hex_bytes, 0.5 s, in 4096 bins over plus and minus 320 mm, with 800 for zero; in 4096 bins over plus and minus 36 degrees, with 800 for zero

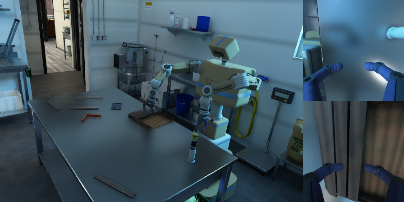R 21 845 1835, -18 96 21, 65 28 -71, 43, tips 0 -30 130, 0 30 131. L 400 762 1388, 0 100 0, -71 0 -70, 44, tips 0 31 130, 0 -30 131. Base. Camera 894, 3 37 93, 100 -7 0

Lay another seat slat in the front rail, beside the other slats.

7FA7AF6E54D27D2802A868008008008008008007FC7FE7FE800800800A6D800800800800800800800800800
